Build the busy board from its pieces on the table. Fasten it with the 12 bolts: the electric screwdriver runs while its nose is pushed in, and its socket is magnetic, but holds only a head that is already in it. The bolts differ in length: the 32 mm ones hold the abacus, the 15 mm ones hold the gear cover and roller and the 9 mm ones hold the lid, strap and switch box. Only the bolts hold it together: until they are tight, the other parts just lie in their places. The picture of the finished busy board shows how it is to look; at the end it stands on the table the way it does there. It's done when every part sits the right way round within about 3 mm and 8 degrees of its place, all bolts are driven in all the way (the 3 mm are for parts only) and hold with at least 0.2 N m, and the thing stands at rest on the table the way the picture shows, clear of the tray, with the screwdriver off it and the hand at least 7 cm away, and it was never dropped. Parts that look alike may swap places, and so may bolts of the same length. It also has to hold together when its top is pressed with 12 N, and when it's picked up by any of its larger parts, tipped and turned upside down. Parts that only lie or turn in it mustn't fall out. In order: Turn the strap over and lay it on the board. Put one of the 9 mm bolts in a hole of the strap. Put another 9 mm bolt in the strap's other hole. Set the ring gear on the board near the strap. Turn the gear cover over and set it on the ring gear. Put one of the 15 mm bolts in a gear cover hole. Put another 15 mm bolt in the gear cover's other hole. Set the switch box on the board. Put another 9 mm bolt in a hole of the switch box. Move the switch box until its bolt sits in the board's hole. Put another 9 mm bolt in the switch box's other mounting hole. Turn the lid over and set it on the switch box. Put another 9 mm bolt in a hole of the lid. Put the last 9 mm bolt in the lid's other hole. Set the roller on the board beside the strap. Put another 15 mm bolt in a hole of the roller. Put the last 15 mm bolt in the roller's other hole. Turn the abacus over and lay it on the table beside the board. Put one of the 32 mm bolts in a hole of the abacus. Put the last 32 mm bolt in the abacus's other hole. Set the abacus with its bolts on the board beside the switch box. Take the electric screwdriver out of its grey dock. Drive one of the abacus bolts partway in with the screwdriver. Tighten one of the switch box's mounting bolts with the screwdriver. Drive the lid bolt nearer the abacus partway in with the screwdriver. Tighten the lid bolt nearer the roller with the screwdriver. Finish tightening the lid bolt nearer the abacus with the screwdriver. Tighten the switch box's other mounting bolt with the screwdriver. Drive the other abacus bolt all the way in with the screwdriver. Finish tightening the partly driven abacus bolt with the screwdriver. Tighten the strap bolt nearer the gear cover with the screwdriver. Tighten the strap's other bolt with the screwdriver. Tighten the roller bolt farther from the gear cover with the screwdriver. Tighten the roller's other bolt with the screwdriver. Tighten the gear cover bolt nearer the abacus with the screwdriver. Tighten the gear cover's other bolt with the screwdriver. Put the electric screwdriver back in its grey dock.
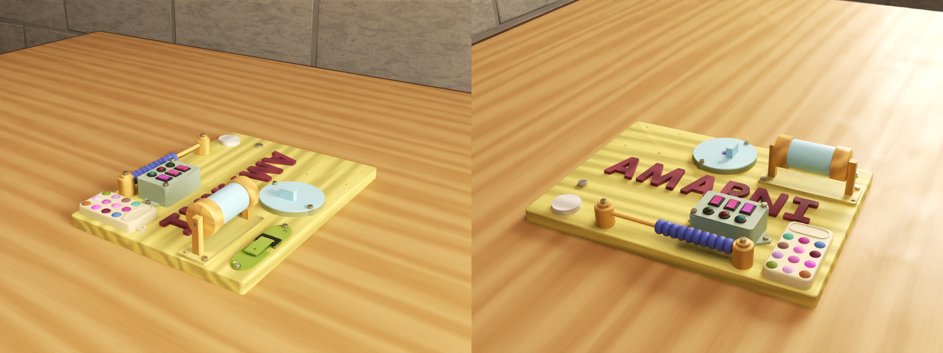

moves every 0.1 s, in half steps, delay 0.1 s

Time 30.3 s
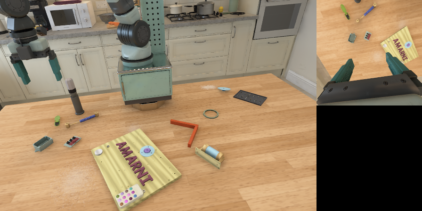C533 R398562401500600500599500513094e443463456

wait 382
R497508504501508502500
R494518510502518504497
R485534519503536505500
R478546527504550507491
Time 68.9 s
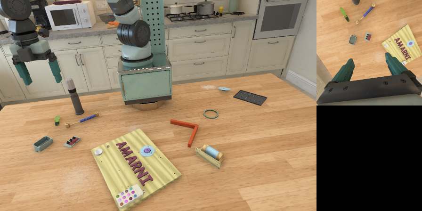C533 R397566402498600501600502500091e442464455

R469560536505564509500
R464566539506572511489
R463568542506578512500
R465566541506580515489
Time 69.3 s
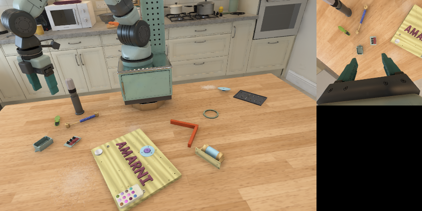C533 R390579410493599507587510453071e440468448

R465566541504580516500
R465566541503580519491
R465566541503578519500
R465568541501578520500
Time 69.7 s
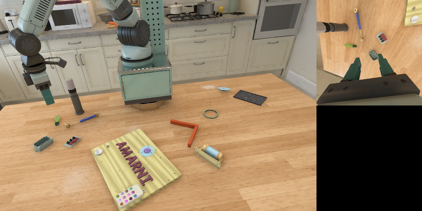C533 R383593419488598516546520413051e437475437

R465568541502578521500
R466568543502576521500
R464570544501576524500
R462568545500576525503
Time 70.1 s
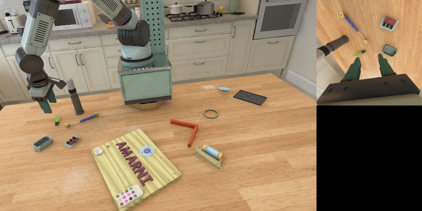C533 R375607428484596525490524403051e434487424

R463568546500578527500
R466564547499576528500
R468564546500572530496
R467570544500572530500
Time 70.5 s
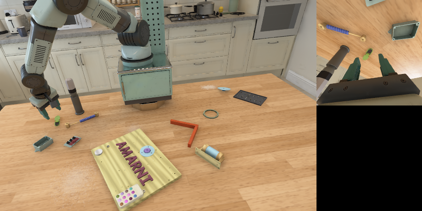C533 R368621437482592534437516424052e430504414

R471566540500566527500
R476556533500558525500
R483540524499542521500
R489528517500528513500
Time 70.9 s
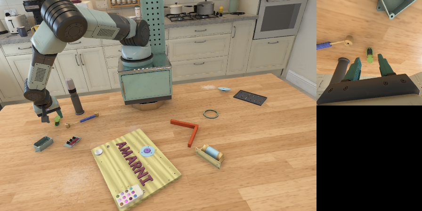C533 R363633444482589542410503456050e428520408

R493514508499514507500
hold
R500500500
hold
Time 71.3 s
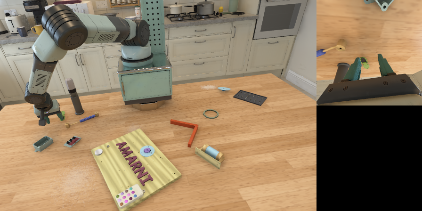C533 R362634445482589543408500462050e427523407

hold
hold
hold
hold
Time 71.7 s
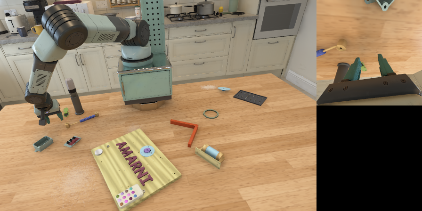C533 R362634445482589543408500462050e427523407

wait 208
R500498500
R501490502499500498500
R502480504495500496500
R503468510486502491500
R505460518479502486500
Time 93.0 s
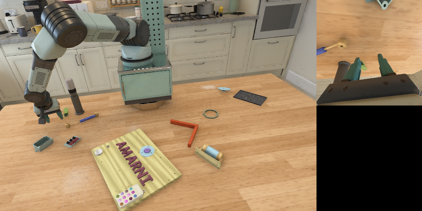C533 R362632446484590541408501461050e425517410

R505452527470502482500
R509448529467500479500
R504440534462502479500
R503438532462500479500
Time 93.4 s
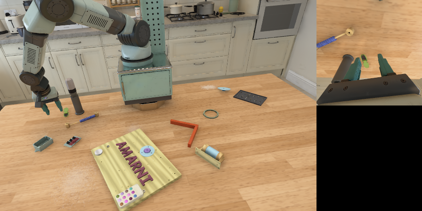C533 R364622451496598521408504462050e413497431

R500438534461500482500
R501444533461502482500
R502462535459502483500
R503484532459502486500
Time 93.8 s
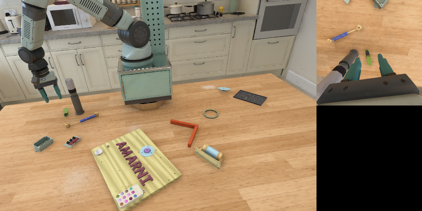C533 R364609458509599493408506461050e406485456

R504512529460502487500
R503534528462502488500
R502562521469502492500
R499582516477502494500
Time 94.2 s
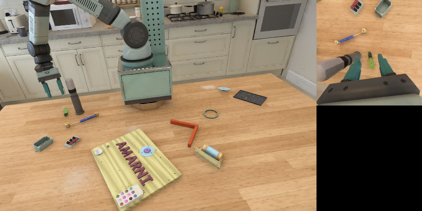C533 R365613464517593466408503461050e395492474

R501588511485502497500
R501580511487502498500
R502560508490500498500
R502540508493500499500
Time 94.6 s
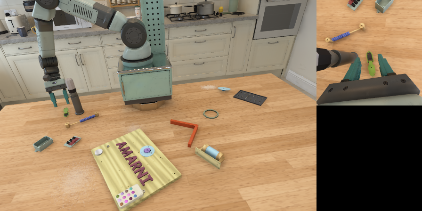C533 R365630466519588456408501461050e386506483

R499522503
hold
hold
hold
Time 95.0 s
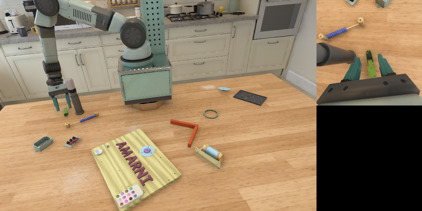C533 R365634467519587454408500461050e384508484

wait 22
R500502500500500500492
R501508497501500497500
R503514492502500495488
R503520489502498495500
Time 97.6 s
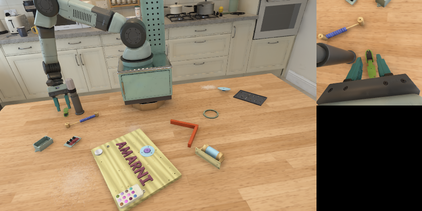C533 R365635466521587455408502461038e384510483

R504520491
R502516495502500499500
R501512497
hold
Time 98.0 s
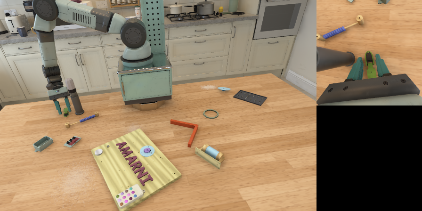C533 R365639465522587456408504461038e383513482

hold
hold
R500500500500500500477
hold
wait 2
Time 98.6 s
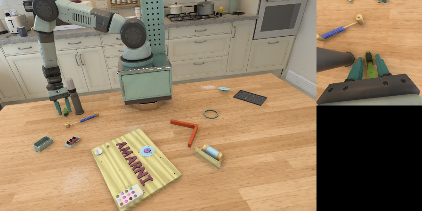C533 R365639465522587456408504461028e382513482

hold
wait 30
R500498500
R500486500
R499468498
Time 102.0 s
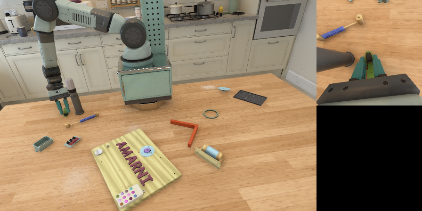C533 R365639465522587455408504461024e383512482

R497444495500498500500
R495424491
R488410481500496500500
R483402468500494500500
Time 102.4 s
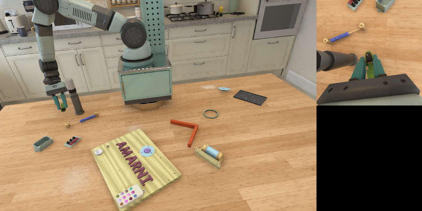C533 R365626464522587456408503460024e388501479

R477402451500492500500
R473416440500492500500
R471460423499488498500
R470502408500486500500
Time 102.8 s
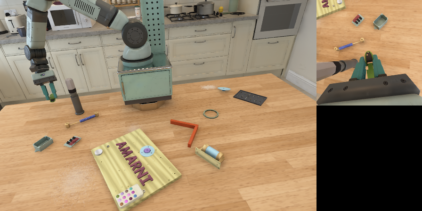C533 R360608453524587457411503455024e395493470

R476524402498486501500
R479526400499486503500
R490526399499486503500
R499528394498486501500
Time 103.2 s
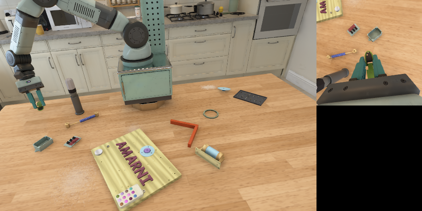C533 R355612433529587460416503446024e392501459

R508526394498486501500
R517524394499486503500
R531524396499486503500
R545524404500486500500
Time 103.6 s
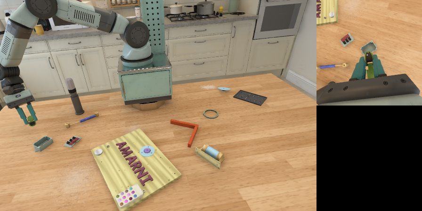C533 R357617411532587463422502437024e394509447

R557524410498486501500
R565524417498486501500
R574526425498486501500
R578526437498488501500
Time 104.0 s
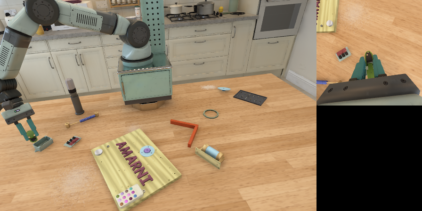C533 R369622393535587466429501430024e398512437

R575530449498490501500
R567530460500492500500
R548526475500494500500
R530518484
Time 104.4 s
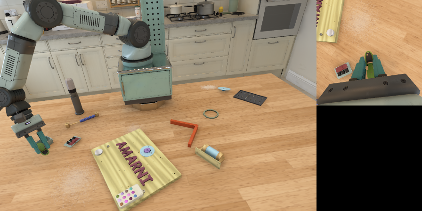C533 R384629383537587468434501425024e403513431

R513508495500498500500
R504502500
hold
hold
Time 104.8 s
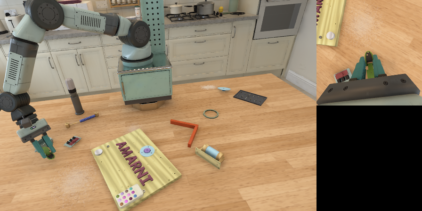C533 R387630382538587468435500424024e403513430

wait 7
R500502500
R498510501
R498520501
R496528502
R496528500
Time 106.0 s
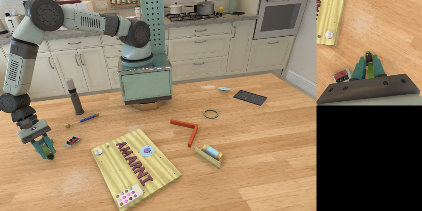C533 R386633382538587468435501424024e402516430

R496524500498500501500
R498520501
R498516501
R499514498
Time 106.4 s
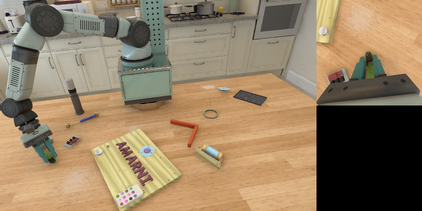C533 R386638382537587468435500424024e400520430

hold
hold
R500500500
hold
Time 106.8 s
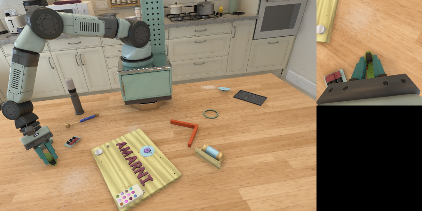C533 R385639382537587468435500424024e400521430

hold
hold
R500500500500500500514
hold
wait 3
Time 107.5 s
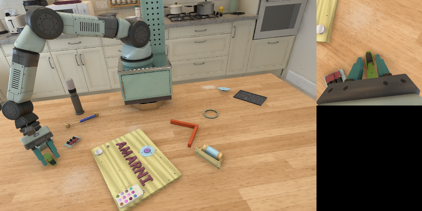C533 R385639382537587468435500424038e400521430

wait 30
R500494500
R501482497503500501500
R501476497505500506500
R502482499514500513500
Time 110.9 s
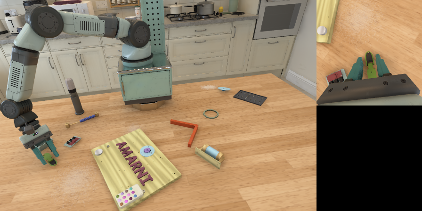C533 R386636382536588469435500424038e402518429

R501492502520500521500
R504498498526498527500
R502500499527498531500
R500502500527500531500
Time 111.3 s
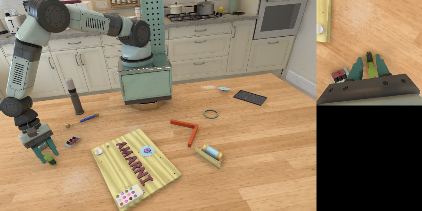C533 R386635382520597485435501424038e415513419

R497502499527500531500
R499502498528500533500
R499500498528500533503
R500500500528500533500
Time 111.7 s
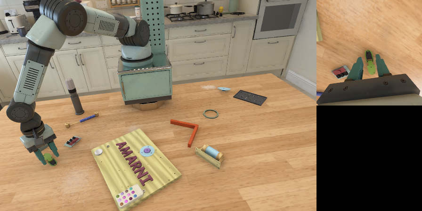C533 R386636382498600503435501424038e433515407

R500498500528500533507
R500498500527498534500
R499498498526498532503
R500498500522500529500
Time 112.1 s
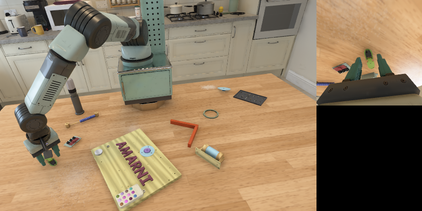C533 R385635382476595522435501424048e452524398

R500496500517500523500
R502496499512500514500
R499498498507500510500
hold
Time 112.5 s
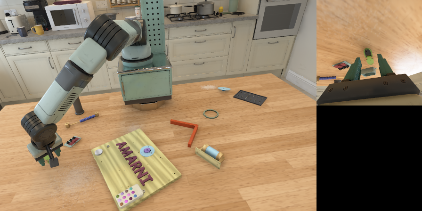C533 R386634381465589530435500424048e461531396

R500500500501500502504
R500500500
hold
R500500500500500500497
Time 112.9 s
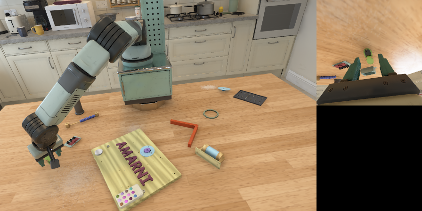C533 R385634381464588531435500424052e462532396

hold
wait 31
R500502500500500500493
R499508503
R500516504502500499488
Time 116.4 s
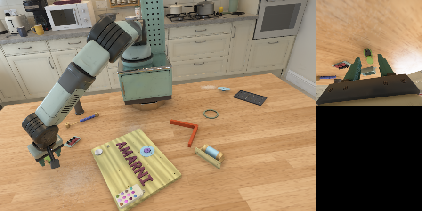C533 R386635381464588531435500424049e462532396

R498520505
R497520504
R497516504
R498512505
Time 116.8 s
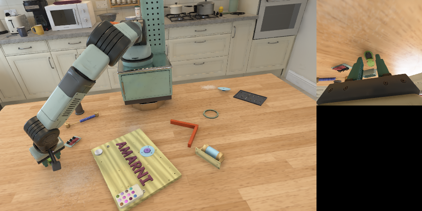C533 R385638382464588531435500424037e461535395

hold
hold
R500500500500500500483
hold
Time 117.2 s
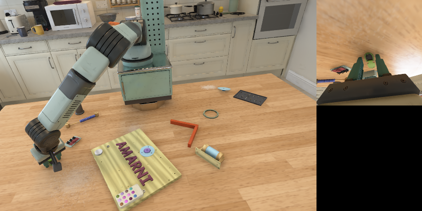C533 R385640383464588531435500424037e460535395

hold
hold
hold
hold
R500500500500500500495
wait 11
R500494500
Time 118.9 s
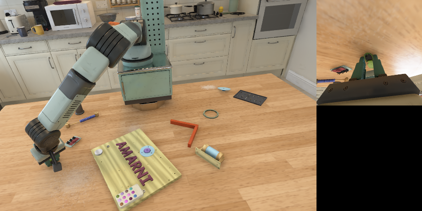C533 R385640383464588531435500424025e460535395

R500482500
R500470500496500497500
R504462495493498490500
R511462490486498482500
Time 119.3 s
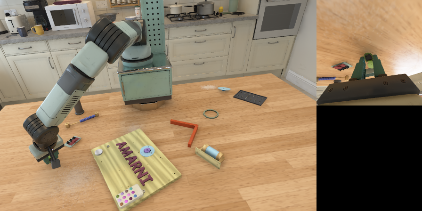C533 R385634383467590529435500424025e460529396

R519472485481496476500
R526484484479496473500
R527488483477496469500
R525488483475496470500
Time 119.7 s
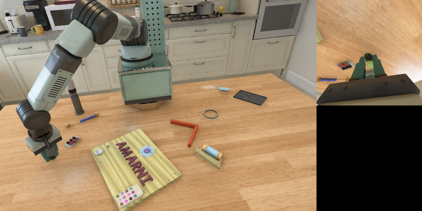C533 R390630379483597515437501422025e450516401

R525486483475496470500
R527486482477496469500
R527486482476496467500
R525486483476496467500
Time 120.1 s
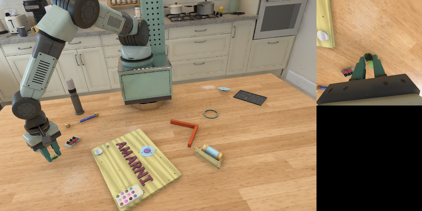C533 R395627376504600498440501420025e436507409

R525486483477496469500
R526486484477494469500
R527488483477494469500
R527490483479496468500
